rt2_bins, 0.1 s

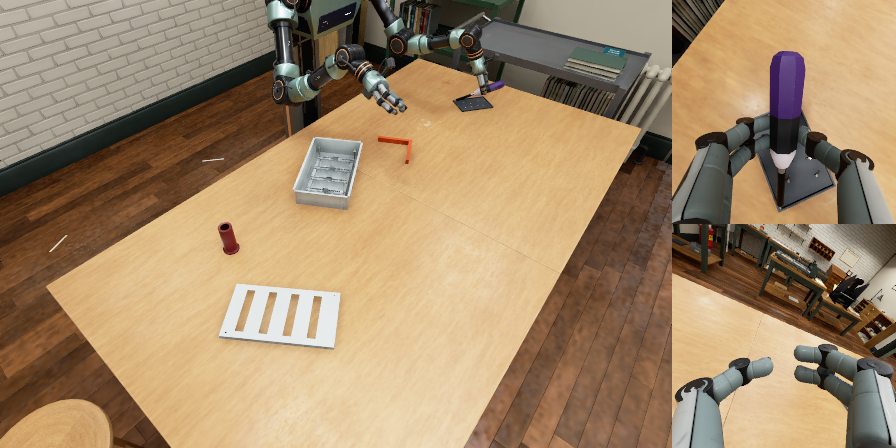R 701 -400 305, 92 -14 -36, 6 -87 49, 20, tips 0 -19 129, 12 18 131, -12 18 131. L 670 332 74, 39 23 -89, 46 -89 -2, 24, tips 0 21 145, 12 -20 146, -12 -20 146. Base. Camera 1202 -1273 877, -45 52 -72, 76 65 -1

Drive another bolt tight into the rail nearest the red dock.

0 128 128 128 128 128 128 216 128 128 128 128 128 128 128 128 128 128 128 128 119 124 122 236 128 128 128 128 128 128 128 128 128 128 128 128
